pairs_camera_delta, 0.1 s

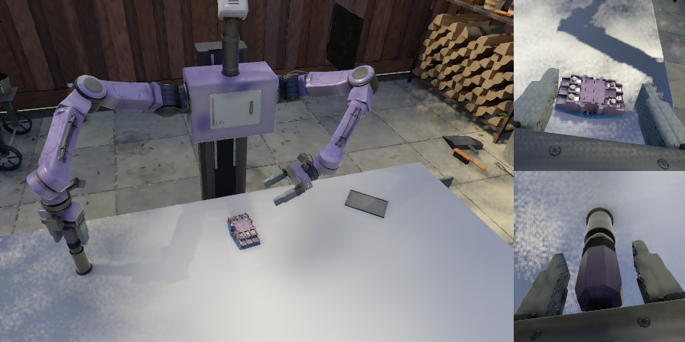R -521 187 1038, -4 78 62, 100 9 -4, 66. L 50 68 1194, -88 48 -1, -34 -60 73, 80. Base. Camera 958, 4 -78 -62

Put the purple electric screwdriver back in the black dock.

R: position x=+2 y=-26 z=-20 rotation rx=-0.1 ry=+0.1 rz=+0.1 | L: position x=+0 y=+0 z=+0 rotation rx=+0.1 ry=-0.1 rz=+0.0 | base forward=+0 left=+0 turn_left=+0.0
